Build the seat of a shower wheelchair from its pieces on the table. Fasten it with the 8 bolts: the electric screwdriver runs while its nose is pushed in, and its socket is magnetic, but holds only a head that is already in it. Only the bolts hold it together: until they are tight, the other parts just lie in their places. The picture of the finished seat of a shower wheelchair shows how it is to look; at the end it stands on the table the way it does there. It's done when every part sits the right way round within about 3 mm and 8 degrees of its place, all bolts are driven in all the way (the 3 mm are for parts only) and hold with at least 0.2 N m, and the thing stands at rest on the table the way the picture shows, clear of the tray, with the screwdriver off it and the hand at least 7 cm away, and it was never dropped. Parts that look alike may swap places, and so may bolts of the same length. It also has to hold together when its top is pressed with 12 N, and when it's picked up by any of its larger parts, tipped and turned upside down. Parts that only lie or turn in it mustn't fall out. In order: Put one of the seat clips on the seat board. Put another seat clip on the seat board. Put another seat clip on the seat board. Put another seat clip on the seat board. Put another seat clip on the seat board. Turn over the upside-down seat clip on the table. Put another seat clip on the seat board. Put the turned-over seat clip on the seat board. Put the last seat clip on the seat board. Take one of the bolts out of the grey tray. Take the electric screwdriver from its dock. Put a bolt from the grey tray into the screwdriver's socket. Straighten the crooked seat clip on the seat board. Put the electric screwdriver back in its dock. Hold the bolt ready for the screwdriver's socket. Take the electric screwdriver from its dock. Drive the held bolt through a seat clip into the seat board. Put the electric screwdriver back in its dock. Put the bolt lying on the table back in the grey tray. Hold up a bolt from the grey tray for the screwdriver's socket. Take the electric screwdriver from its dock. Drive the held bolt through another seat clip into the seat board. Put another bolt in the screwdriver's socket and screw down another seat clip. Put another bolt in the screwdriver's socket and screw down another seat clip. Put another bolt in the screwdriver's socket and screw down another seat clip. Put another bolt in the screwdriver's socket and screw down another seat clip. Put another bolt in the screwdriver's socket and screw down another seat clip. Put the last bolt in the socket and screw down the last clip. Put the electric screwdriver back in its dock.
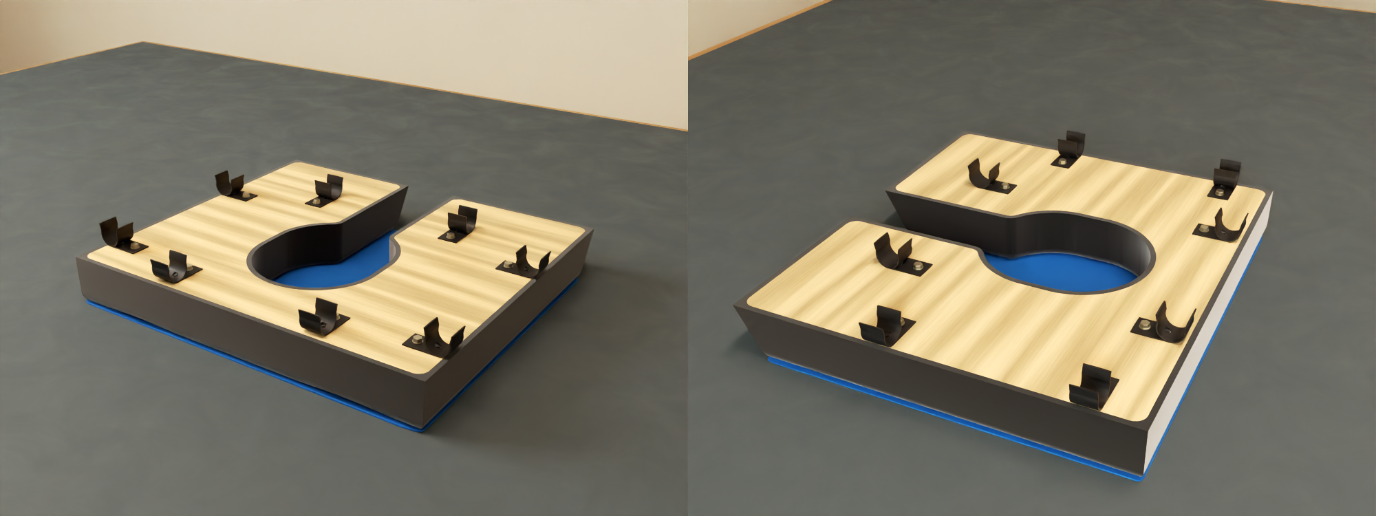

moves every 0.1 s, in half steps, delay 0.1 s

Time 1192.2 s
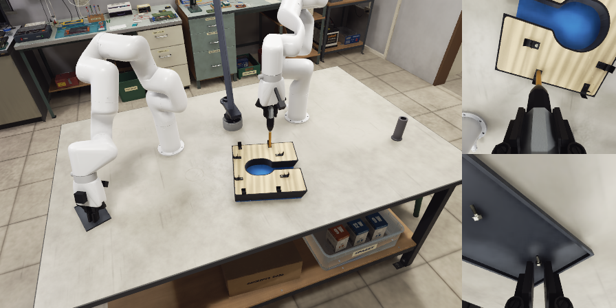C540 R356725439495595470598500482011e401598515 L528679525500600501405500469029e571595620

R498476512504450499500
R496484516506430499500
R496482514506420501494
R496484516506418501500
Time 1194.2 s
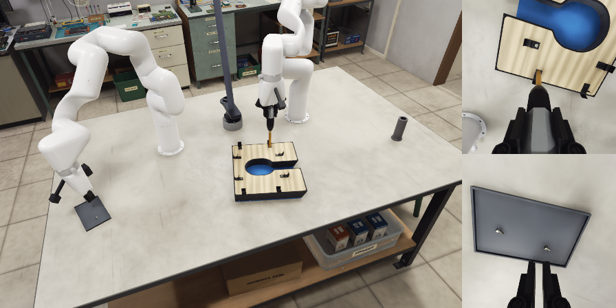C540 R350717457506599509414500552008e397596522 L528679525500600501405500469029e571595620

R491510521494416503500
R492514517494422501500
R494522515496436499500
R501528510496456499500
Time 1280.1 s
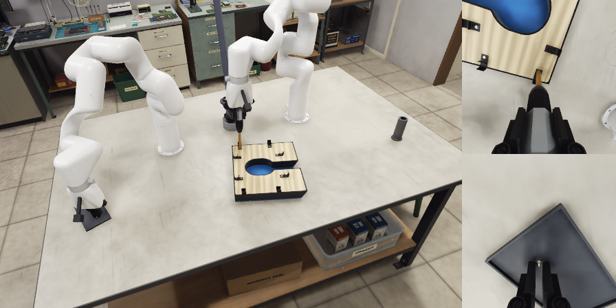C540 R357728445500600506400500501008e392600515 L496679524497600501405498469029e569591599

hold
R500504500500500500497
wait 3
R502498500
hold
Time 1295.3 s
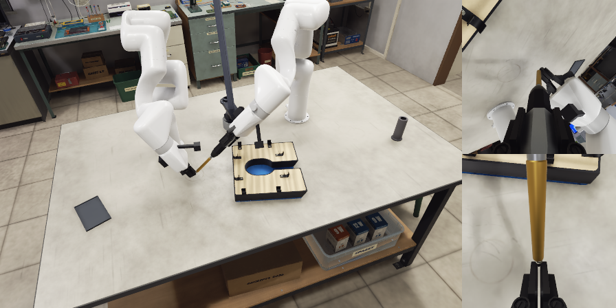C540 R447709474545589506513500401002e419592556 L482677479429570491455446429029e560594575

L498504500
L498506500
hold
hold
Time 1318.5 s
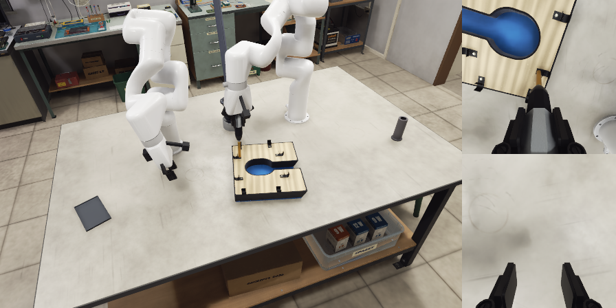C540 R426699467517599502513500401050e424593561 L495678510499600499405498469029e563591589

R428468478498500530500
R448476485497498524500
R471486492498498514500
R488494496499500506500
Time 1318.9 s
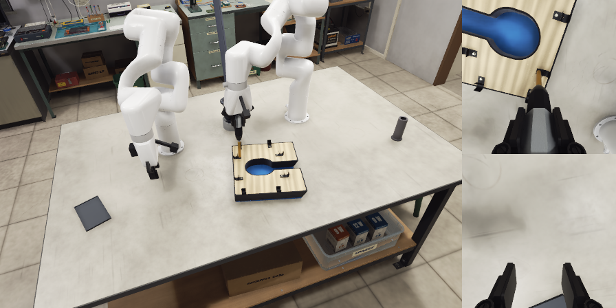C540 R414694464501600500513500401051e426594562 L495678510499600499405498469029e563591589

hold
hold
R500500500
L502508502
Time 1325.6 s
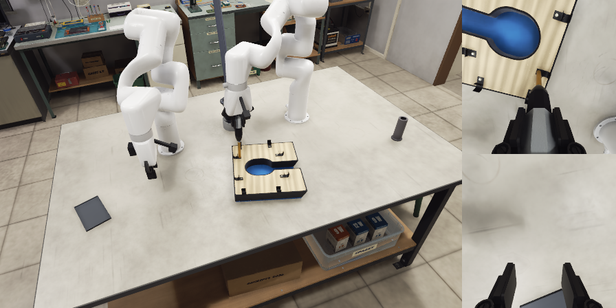C540 R414694463500600500513500401051e426594562 L495679510499600499405498469029e563591589

hold
hold
hold
hold
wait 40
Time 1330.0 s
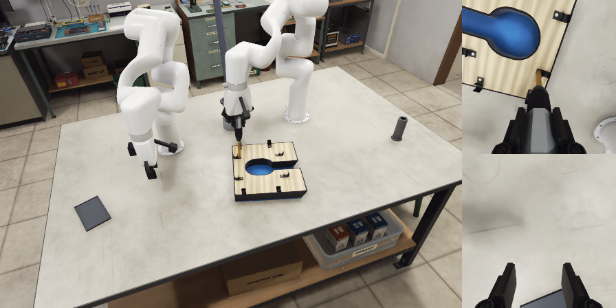C540 R414694463500600500513500401051e426594562 L495679510499600499405498469029e563591589

hold
hold
hold
hold
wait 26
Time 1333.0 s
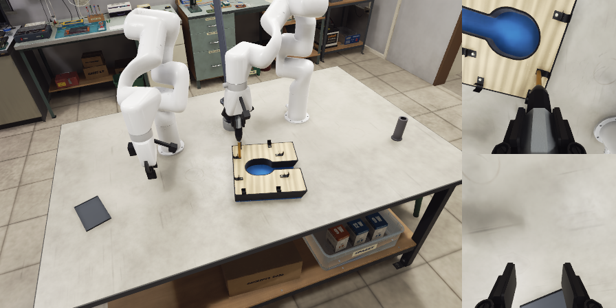C540 R414694463500600500513500401051e426594562 L495679510499600499405498469029e563591589

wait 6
L502500502
L502488502
L502474502
L502458502
L508440501
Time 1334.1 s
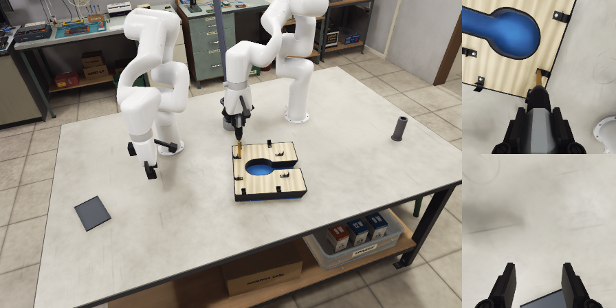C540 R414694463500600500513500401051e426594562 L495676510499600499405498469029e564591590

L520432501
L546434504500502500500e528498532
L573444510500504500500
L597458515502504500500
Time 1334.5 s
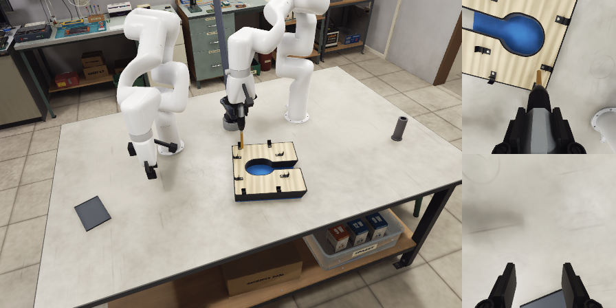C540 R414694463500600500513500401051e426594562 L501663511499600499405499470029e569590597

L606462518502504500500
L608472519500504500500
L606480518500504498500
L610484519500504498500
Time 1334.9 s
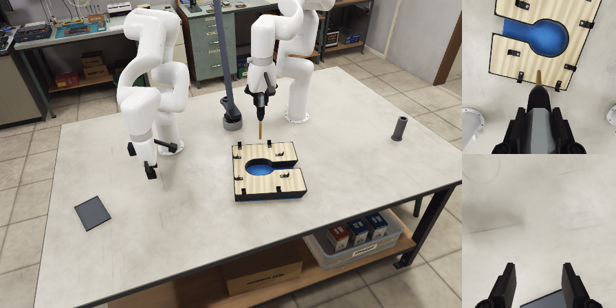C540 R414694463500600500513500401051e426594562 L526657515499600499404498473029e577592610

L607486517500506498500
L609484517500504500500
L610484521502504500500e526520546
L610488521500504500500
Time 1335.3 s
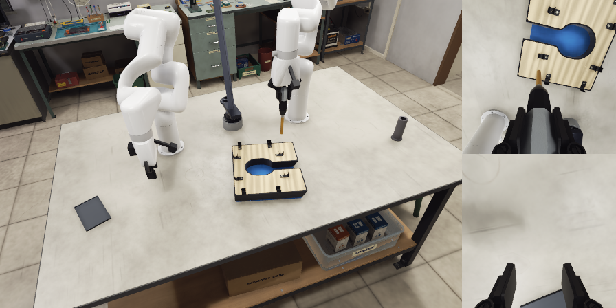C540 R414694463500600500513500401051e426594562 L545654519499600500403499476029e582596621

L610492519500506498500
L612496519
L614498522502504498500
L612498521500504500500
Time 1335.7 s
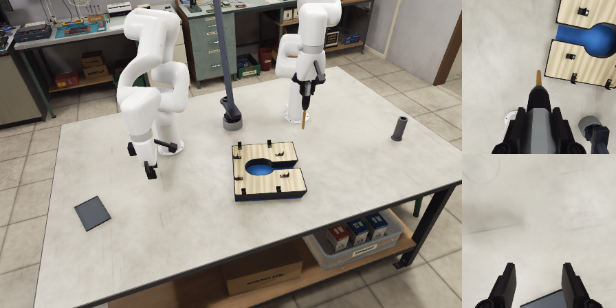C540 R414694463500600500513500401051e426594562 L568653523499600499402499480029e584600629

L610498519500504500500e509514521
L613496517500504498500
L605498516502506498500
L604496518500506498500
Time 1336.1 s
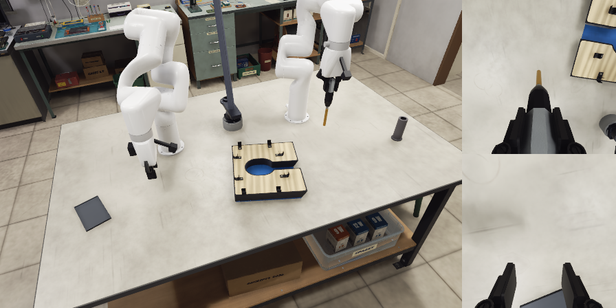C540 R414694463500600500513500401051e426594562 L591653527499600500401499483029e585602632

L608498521e505504505
L608500521500504500500
L612500519500504500500
L613498517500506498500
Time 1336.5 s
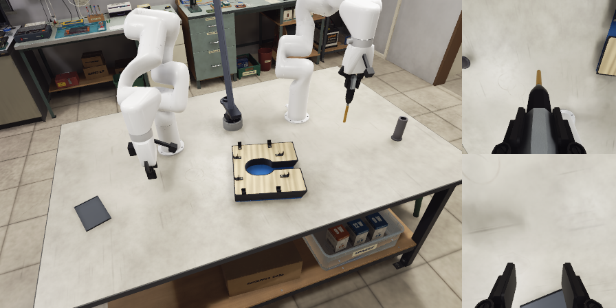C540 R414694463500600500513500401051e426594562 L613653531499600500401499486029e586602632

L614496522e508492483
L612496521500504498500
L610498519500504500500
L607500517500506500500
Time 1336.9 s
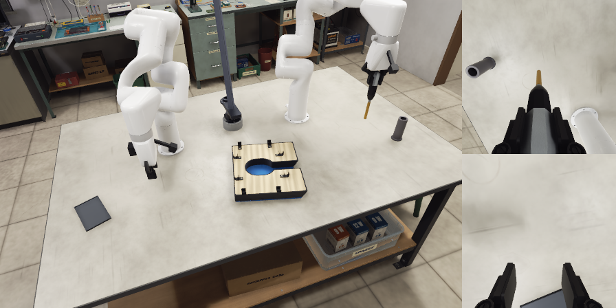C540 R414694463500600500513500401051e426594562 L636653535499600500401499489029e588600628

L606500518500504498500e517488464
L608500519500504498500
L613504517500504498500
L607508515498504498500e525490449
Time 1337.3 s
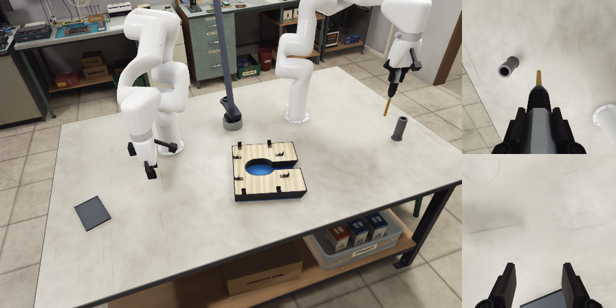C540 R414694463500600500513500401051e426594562 L659654539499600501400499493029e591597618

L599514515498504498500
L571530512500504498500
L536550505500502498500
L505568497
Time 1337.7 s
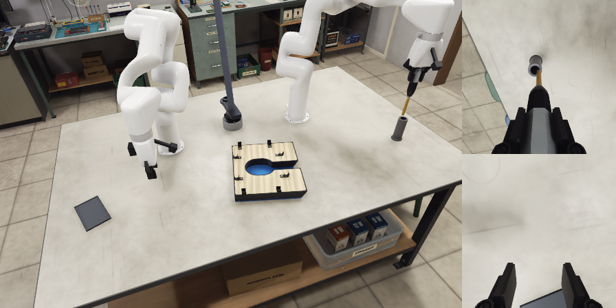C540 R414694463500600500513500401051e426594562 L677658542499600501400499495029e596597611

L494574497
L494570499
L496556499
L498544498
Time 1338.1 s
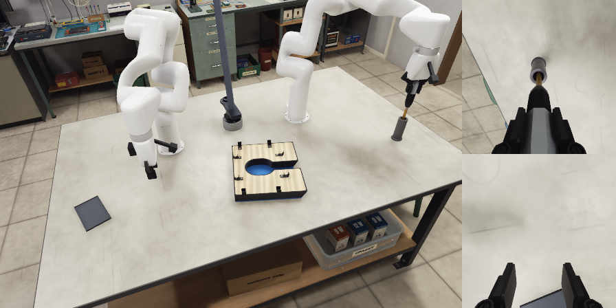C540 R414694463500600500513500401051e426594562 L677672542500600501400500495029e598598612

L498536498
L498534500
L500532500
L500530500
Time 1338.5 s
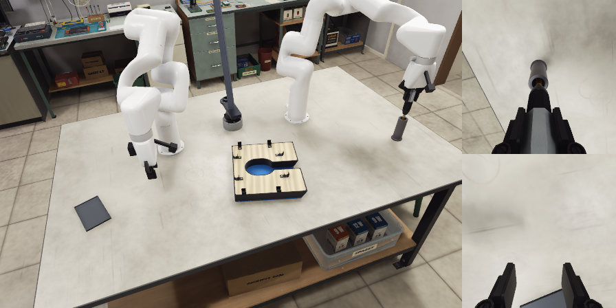C540 R414694463500600500513500401051e426594562 L676681542500600501400500495029e599598613

L502524498
L502520500
L502512498
L502506500
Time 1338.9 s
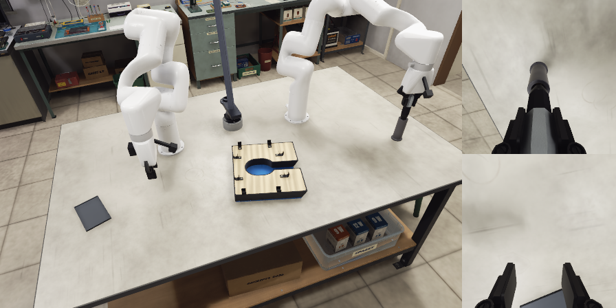C540 R414694463500600500513500401051e426594562 L677685542500600501400500495029e601599612

L500506500
hold
hold
hold
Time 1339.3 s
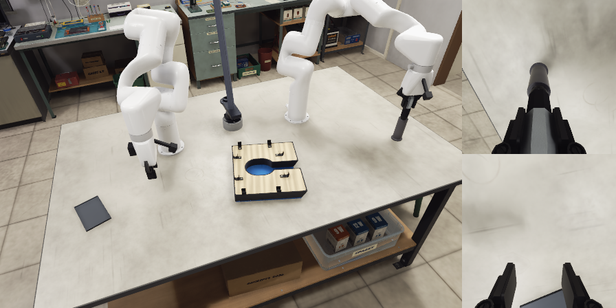C540 R414694463500600500513500401051e426594562 L677687542500600501400500495029e601599612

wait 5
L500500500500500500521
hold
hold
L500502500
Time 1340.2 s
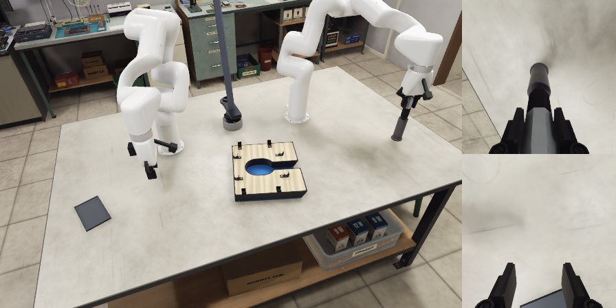C540 R414694463500600500513500401051e426594562 L677687542500600501400500495042e601599612

hold
hold
L500496500
L500482500
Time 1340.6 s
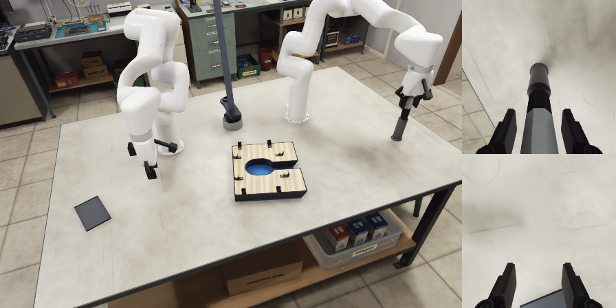C540 R414694463500600500513500401051e426594562 L677687542500600501400500495050e601599612

L502466500
L502452500
L504444501
L500436500
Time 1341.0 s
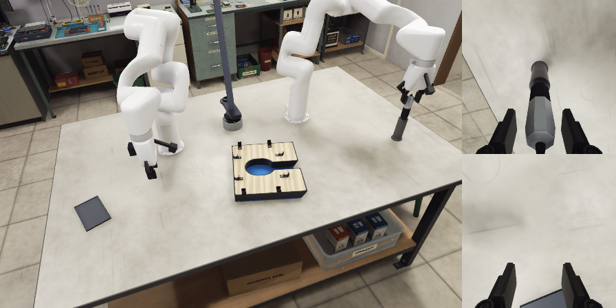C540 R414694463500600500513500401051e426594562 L677678542500600500400500495050e599598612

L498432502
L498428500
L498432502e496498499
L498448500
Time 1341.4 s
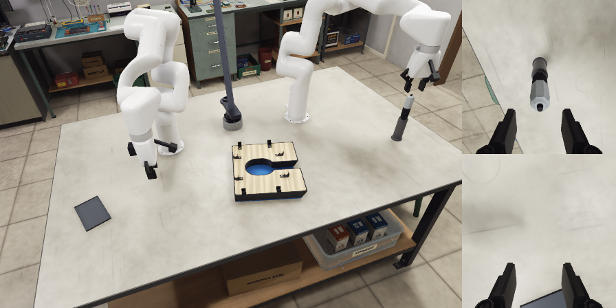C540 R414694463500600500513500401051e426594562 L677664542501600500400501495050e596597612

L498470502
L498486500
hold
hold
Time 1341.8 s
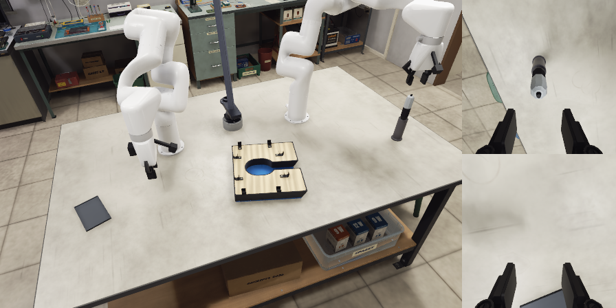C540 R414694463500600500513500401051e426594562 L677660542500600501400500495050e596597612

hold
hold
hold
hold
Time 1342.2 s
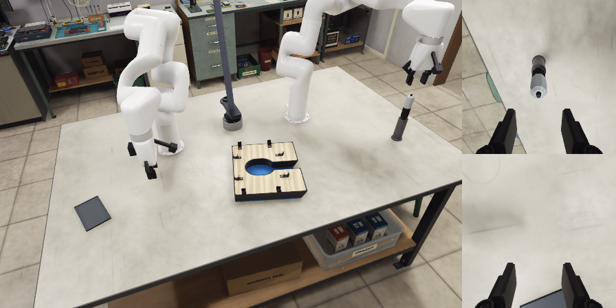C540 R414694463500600500513500401051e426594562 L677660542500600501400500495050e596597612

hold
hold
hold
hold
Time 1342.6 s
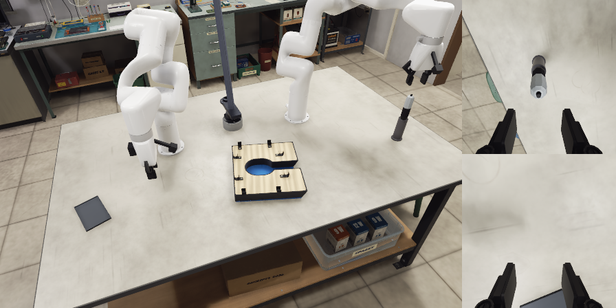C540 R414694463500600500513500401051e426594562 L677660542500600501400500495050e596597612

done
